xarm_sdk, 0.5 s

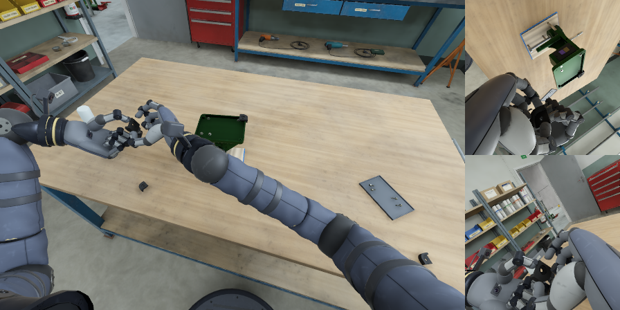R 451 283 318, -3 97 -24, 96 9 25, 22, tips 17 21 106, 17 73 107, 7 43 75, -10 40 66, -21 39 59. L 458 276 317, 30 -92 24, -19 19 96, 13, tips 18 -27 107, 17 -65 109, 6 -45 63, -10 -43 56, -22 -42 51. Base. Head 7 50. Camera 127 10 637, 64 8 -77, 12 -99 0
right.set_servo_cartesian([451.2, 282.7, 318.0, 133.8, -69.9, 139.5])
right.set_gripper_position(198)
right.move_thumb(16.9, 20.7, 106.1)
right.move_index(16.8, 73.0, 107.1)
right.move_middle(6.6, 43.1, 74.7)
right.move_ring(-9.6, 39.9, 66.3)
right.move_little(-21.1, 38.9, 59.5)
left.set_servo_cartesian([457.8, 275.8, 317.3, 75.9, -7.1, 19.8])
left.set_gripper_position(114)
left.move_thumb(17.6, -27.0, 106.7)
left.move_index(17.4, -64.8, 108.8)
left.move_middle(6.4, -44.8, 62.7)
left.move_ring(-9.6, -42.8, 55.9)
left.move_little(-22.1, -42.1, 50.7)
base.move(0.0, 0.0, 0.0)
head.move(7.0, 50.0)

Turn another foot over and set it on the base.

right.set_servo_cartesian([451.0, 291.5, 315.8, 133.5, -70.0, 139.9])
right.set_gripper_position(195)
right.move_thumb(16.9, 21.7, 106.1)
right.move_index(16.8, 72.0, 107.1)
right.move_middle(6.6, 43.1, 74.8)
right.move_ring(-9.7, 40.0, 66.1)
right.move_little(-21.0, 39.0, 59.2)
left.set_servo_cartesian([457.6, 275.8, 317.1, 75.9, -7.1, 19.8])
left.set_gripper_position(0)
left.move_thumb(17.3, -29.0, 104.6)
left.move_index(18.2, -58.5, 106.4)
left.move_middle(6.4, -44.9, 62.6)
left.move_ring(-9.7, -42.9, 55.9)
left.move_little(-21.8, -42.1, 50.6)
